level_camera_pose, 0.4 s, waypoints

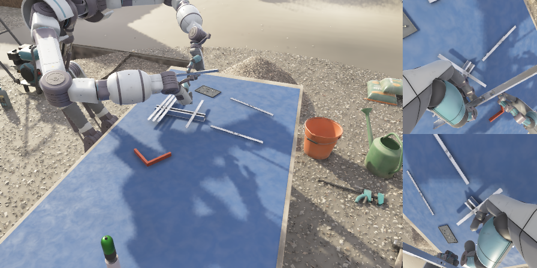R -51 744 1408, 19 10 98, 18 97 -13, 13, tips 24 34 134, 26 82 135, 9 54 92. L -50 729 1554, -46 19 -87, -41 -91 1, 10, tips 21 -41 153, 34 -71 155, 9 -71 154. Base. Camera 968, 1 59 81, 100 -2 0
R487686602519510598518597487013t500500500i500500500m500500500 L487682638454519413459409501010t500500500i500500500m500500500 B500500500

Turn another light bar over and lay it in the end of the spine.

R474695590495538592546583468013i501500500 L486682636439545435432428515000t501486496i498509497m500505498
